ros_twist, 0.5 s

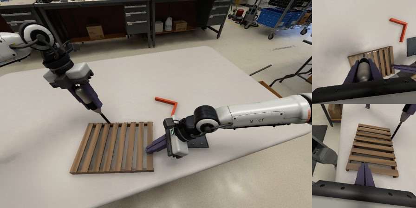R 346 30 47, -3 63 -78, 100 6 1, 2. L 475 257 161, -2 -20 -98, -1 -98 20, 36. Base. Head 1 48. Camera 148 1 537, 67 2 -74, 2 -100 0

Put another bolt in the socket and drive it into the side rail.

right_twist: {linear: {x: -0.001, y: -0.001, z: 0.006}, angular: {x: 0.00, y: 0.00, z: 0.00}}
right_gripper: {position: 0.000}
left_twist: {linear: {x: 0.002, y: 0.042, z: 0.009}, angular: {x: -0.36, y: 0.00, z: 0.01}}
left_gripper: {position: 0.026}
cmd_vel: {linear: {x: 0.000, y: 0.000}, angular: {z: 0.000}}
head: {pan: 0.00, tilt: 0.00}
